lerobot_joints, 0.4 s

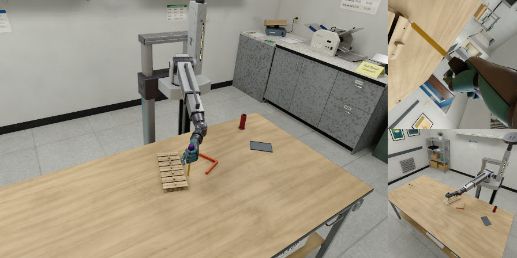R joints 19 76 137 -88 -30 -3, 727 -390 965, 4 -99 -10, 97 7 -25, 0, tips 36 64 102, 19 31 73, 5 29 74, -9 26 68, -20 28 66. Torso joints 675. Base. Camera 1592 -908 1815, -69 47 -55, 52 85 6
{"j1.pos": 19.4, "j2.pos": 76.1, "j3.pos": 137.3, "j4.pos": -87.7, "j5.pos": -30.3, "j6.pos": -3.0, "grip.pos": 0, "thumb_x.pos": 36.2, "thumb_y.pos": 64.1, "thumb_z.pos": 101.9, "index_x.pos": 19.2, "index_y.pos": 31.3, "index_z.pos": 73.5, "middle_x.pos": 5.4, "middle_y.pos": 28.9, "middle_z.pos": 73.9, "ring_x.pos": -8.5, "ring_y.pos": 26.1, "ring_z.pos": 68.4, "little_x.pos": -20.0, "little_y.pos": 27.7, "little_z.pos": 66.2, "t1.pos": 675.0, "forward.pos": 0.0, "left.pos": 0.0, "turn_left.pos": 0.0}

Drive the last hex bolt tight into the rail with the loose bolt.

{"j1.pos": 22.3, "j2.pos": 74.6, "j3.pos": 154.6, "j4.pos": -93.5, "j5.pos": -28.2, "j6.pos": 4.7, "grip.pos": 0, "thumb_x.pos": 34.7, "thumb_y.pos": 65.4, "thumb_z.pos": 101.4, "index_x.pos": 19.6, "index_y.pos": 30.4, "index_z.pos": 68.4, "middle_x.pos": 5.4, "middle_y.pos": 28.7, "middle_z.pos": 73.7, "ring_x.pos": -8.6, "ring_y.pos": 26.1, "ring_z.pos": 63.4, "little_x.pos": -18.7, "little_y.pos": 28.8, "little_z.pos": 52.3, "t1.pos": 675.1, "forward.pos": 0.0, "left.pos": 0.1, "turn_left.pos": 0.0}
